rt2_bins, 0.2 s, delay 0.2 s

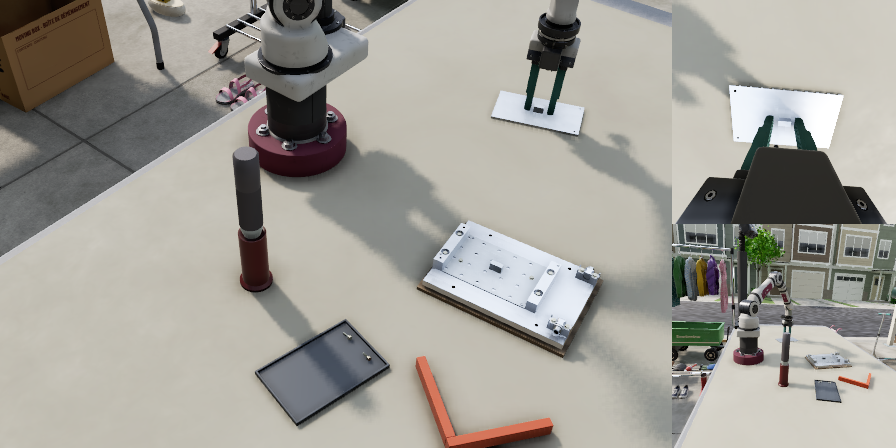R 277 361 19, 0 0 -100, -95 -32 0, 30. Camera 716 -785 821, -45 57 -69, 77 63 1

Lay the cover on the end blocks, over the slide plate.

0 128 128 128 128 128 128 254
